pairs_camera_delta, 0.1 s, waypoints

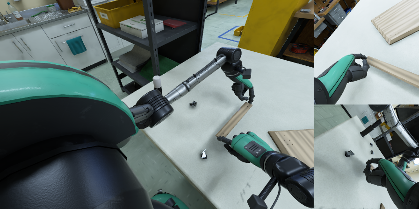R 276 163 467, 28 39 88, -53 -70 48, 0, tips 32 78 94, 29 110 121, 5 41 64, -10 38 58, -22 37 55. L 349 -17 597, -6 79 62, -99 1 -11, 0, tips 32 -78 94, 29 -110 121, 5 -40 64, -10 -37 59, -22 -37 54. Base. Head 50 42. Camera 520, -11 -67 -73

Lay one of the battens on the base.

R: position x=+46 y=+41 z=-44 rotation rx=+0.5 ry=-3.0 rz=-3.5 thumb thumb_x=+0 thumb_y=+0 thumb_z=+0 index index_x=-4 index_y=-2 index_z=+0 middle middle_x=+0 middle_y=-1 middle_z=+1 ring ring_x=+0 ring_y=+0 ring_z=+0 little little_x=+0 little_y=+0 little_z=+0 | L: position x=-3 y=+25 z=-22 rotation rx=-1.3 ry=-1.7 rz=-0.8 thumb thumb_x=+0 thumb_y=+0 thumb_z=-1 index index_x=+2 index_y=+10 index_z=+3 middle middle_x=+0 middle_y=+0 middle_z=+0 ring ring_x=+0 ring_y=+0 ring_z=+0 little little_x=-1 little_y=+1 little_z=+1 | base forward=+0 left=+1 turn_left=+0.0 | head pan=-0.9 tilt=+0.2
